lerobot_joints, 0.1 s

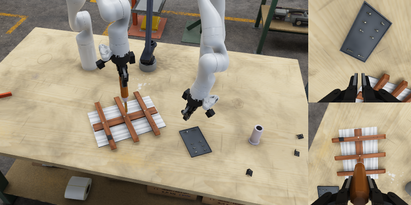R joints 35 26 -11 84 5 70 -106, 414 -5 252, 0 1 -100, -86 -50 -1, 30. L joints 16 28 25 119 -35 45 -26, 420 277 104, -3 -22 -97, 87 -49 9, 8. Camera 1254 307 1014, -69 -15 -71, -21 98 0
{"right_j1.pos": 34.8, "right_j2.pos": 26.1, "right_j3.pos": -11.4, "right_j4.pos": 83.8, "right_j5.pos": 4.9, "right_j6.pos": 69.9, "right_j7.pos": -106.3, "right_grip.pos": 36, "left_j1.pos": 15.6, "left_j2.pos": 27.6, "left_j3.pos": 24.6, "left_j4.pos": 119.1, "left_j5.pos": -35.2, "left_j6.pos": 44.5, "left_j7.pos": -25.9, "left_grip.pos": 9}

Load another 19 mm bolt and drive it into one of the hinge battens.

{"right_j1.pos": 34.7, "right_j2.pos": 26.0, "right_j3.pos": -11.4, "right_j4.pos": 83.8, "right_j5.pos": 4.9, "right_j6.pos": 69.9, "right_j7.pos": -106.3, "right_grip.pos": 0, "left_j1.pos": 27.3, "left_j2.pos": 30.5, "left_j3.pos": 37.2, "left_j4.pos": 118.9, "left_j5.pos": -39.7, "left_j6.pos": 46.0, "left_j7.pos": -36.5, "left_grip.pos": 11}
